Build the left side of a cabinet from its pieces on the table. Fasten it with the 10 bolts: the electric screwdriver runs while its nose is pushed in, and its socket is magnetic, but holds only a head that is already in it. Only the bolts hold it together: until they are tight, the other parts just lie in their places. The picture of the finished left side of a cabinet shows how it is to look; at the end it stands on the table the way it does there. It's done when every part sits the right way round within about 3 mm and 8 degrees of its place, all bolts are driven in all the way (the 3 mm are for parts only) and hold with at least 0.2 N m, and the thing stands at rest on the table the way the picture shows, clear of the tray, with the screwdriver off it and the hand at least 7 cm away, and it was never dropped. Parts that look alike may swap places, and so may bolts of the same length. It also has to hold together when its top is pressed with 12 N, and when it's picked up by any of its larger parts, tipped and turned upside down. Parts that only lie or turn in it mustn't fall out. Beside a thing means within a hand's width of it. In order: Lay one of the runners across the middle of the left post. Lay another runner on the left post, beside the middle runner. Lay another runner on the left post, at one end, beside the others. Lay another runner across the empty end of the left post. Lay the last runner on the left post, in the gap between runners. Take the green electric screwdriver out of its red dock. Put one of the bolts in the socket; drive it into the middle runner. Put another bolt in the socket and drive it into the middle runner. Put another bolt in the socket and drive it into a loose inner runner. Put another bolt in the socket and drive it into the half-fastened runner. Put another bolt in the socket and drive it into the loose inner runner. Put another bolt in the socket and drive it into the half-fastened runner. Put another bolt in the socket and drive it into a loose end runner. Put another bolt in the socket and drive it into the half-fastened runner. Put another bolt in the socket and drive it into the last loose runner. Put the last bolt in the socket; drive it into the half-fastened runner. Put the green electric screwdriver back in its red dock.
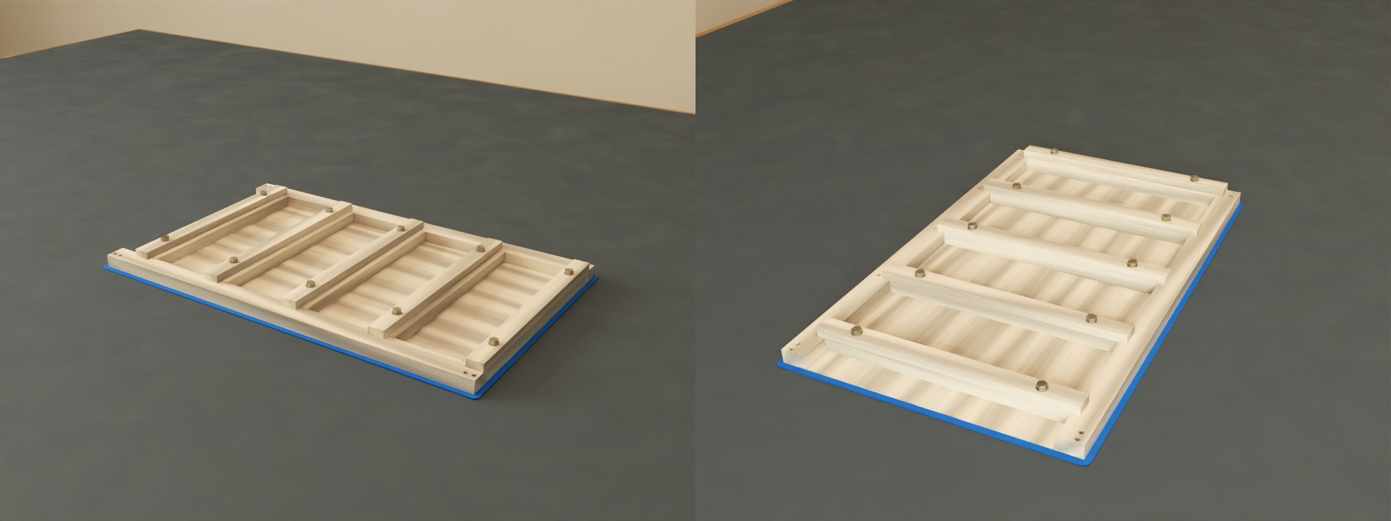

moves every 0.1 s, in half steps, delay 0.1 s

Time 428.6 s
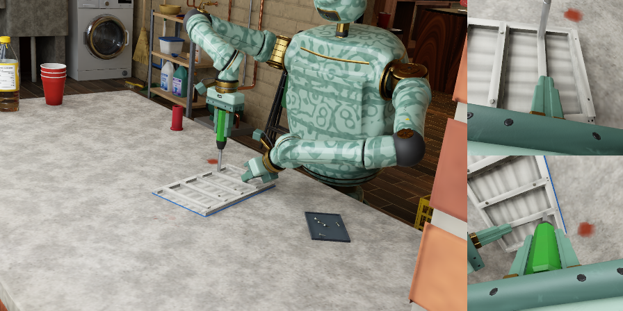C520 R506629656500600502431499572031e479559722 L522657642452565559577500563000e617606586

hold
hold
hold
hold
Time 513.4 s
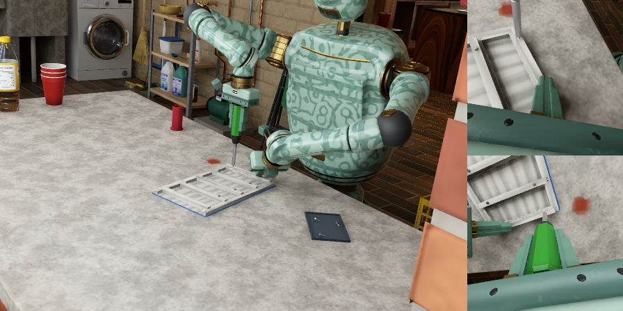C520 R517628670500600502431499572031e478556729 L534657655482565573597499525000e606595587

hold
R502506502
hold
R500506500
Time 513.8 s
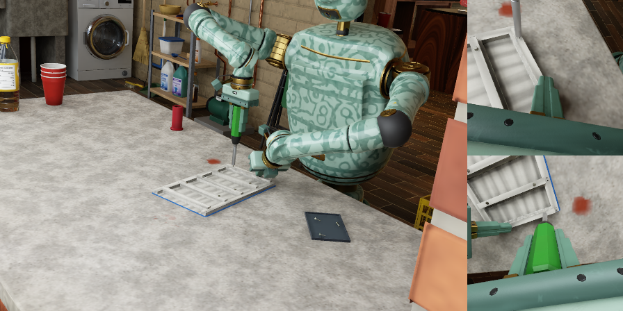C520 R517629670500600501431499572031e478556729 L534657655482565573597499525000e606595587

R500506500
hold
hold
hold
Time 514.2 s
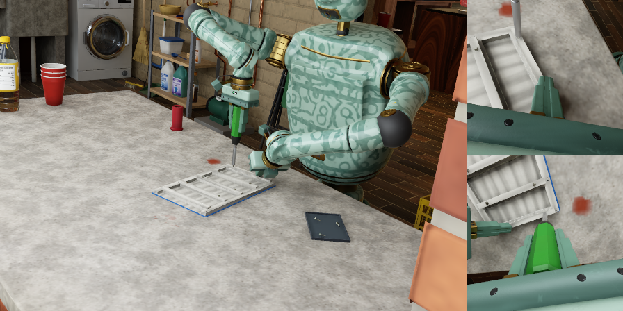C520 R517629670500600502431499572031e478556729 L534657655482565573597499525000e606595587

hold
hold
hold
hold
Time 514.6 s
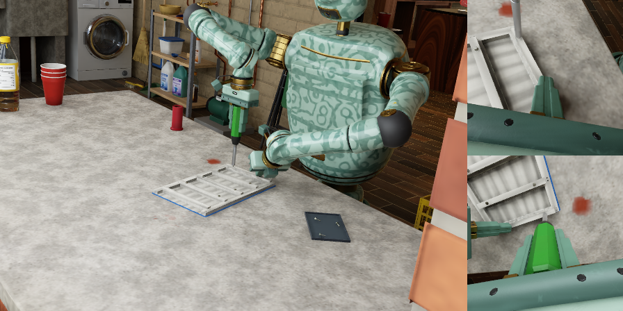C520 R517629670500600502431499572031e478556729 L534657655482565573597499525000e606595587

Re492522500
hold
R500506500
hold
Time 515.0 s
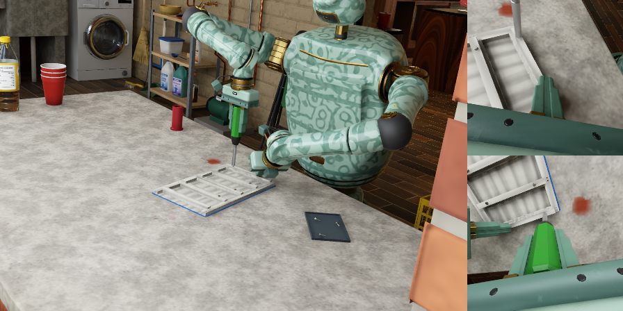C520 R517629670500600502431499572031e477558729 L533657655482565573597499525000e606596586

hold
hold
hold
hold
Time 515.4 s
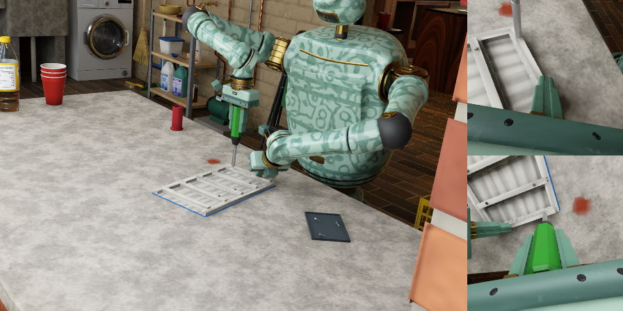C520 R517629670500600502431499572031e477558729 L534657655482565573597499525000e606596586

hold
R500506502
hold
R500506500
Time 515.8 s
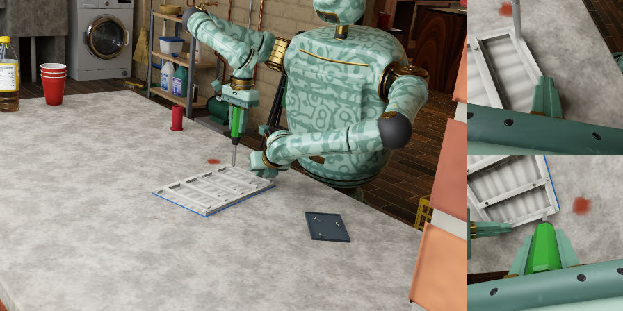C520 R517629670500600501431499572031e477558729 L534657655482565573597499525000e606596586

R500508500
hold
hold
hold
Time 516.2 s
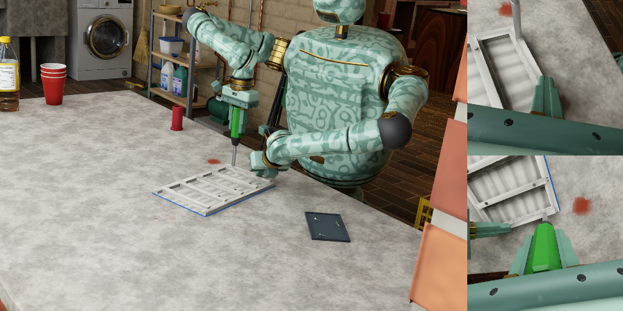C520 R517630670500600502431499572031e477559729 L534657655482565573597499525000e606596586

hold
hold
R500508500
hold
